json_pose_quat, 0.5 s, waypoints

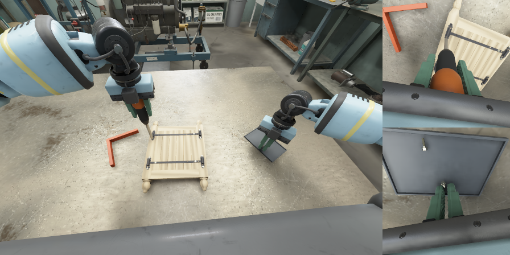R 459 -326 777, -18 18 -97, -69 -72 0, 7. L 525 126 949, 0 0 -100, 5 -100 0, 37. Base. Head -5 52. Camera 200 -6 1269, 61 -5 -79, -9 -100 0
{"right": {"position": [0.459, -0.326, 0.777], "rotation": [0.049, -0.921, 0.368, 0.119], "gripper": 0.007}, "left": {"position": [0.525, 0.126, 0.949], "rotation": [0.002, -1.000, -0.027, -0.001], "gripper": 0.037}, "base": [0.000, 0.000, 0.000], "head": [-0.087, 0.906]}

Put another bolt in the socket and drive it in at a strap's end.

{"right": {"position": [0.460, -0.326, 0.775], "rotation": [0.050, -0.921, 0.367, 0.118], "gripper": 0.008}, "left": {"position": [0.524, 0.126, 0.949], "rotation": [0.001, -1.000, -0.027, 0.000], "gripper": 0.000}}
